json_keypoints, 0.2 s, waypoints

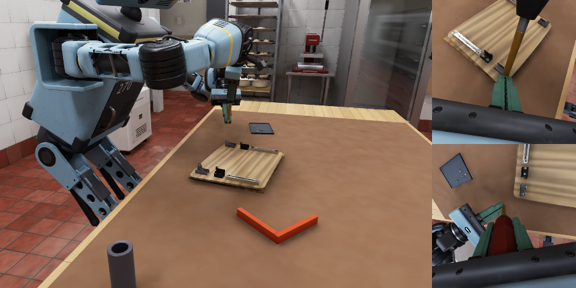R 480 -9 210, -13 40 -91, 6 -91 -41, 30. L 460 53 100, 23 -66 -72, -94 -33 0, 2. Base. Camera 662 -1072 426, -20 92 -35, 98 22 2
{"right": {"points": [496.4, -56.9, 318.5, 478.9, 14.4, 220.3, 481.9, -31.5, 199.4]}, "left": {"points": [432.1, 131.8, 185.8, 449.8, 49.5, 99.7, 470.2, 56.6, 99.8]}, "base": [0.0, 0.0, 0.000]}

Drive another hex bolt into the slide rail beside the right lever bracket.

{"right": {"points": [496.7, -55.9, 318.9, 478.1, 0.2, 214.0, 482.5, -17.7, 205.6]}, "left": {"points": [431.8, 131.9, 185.9, 450.4, 49.4, 100.1, 469.5, 56.1, 100.2]}, "base": [0.0, 0.3, 0.000]}
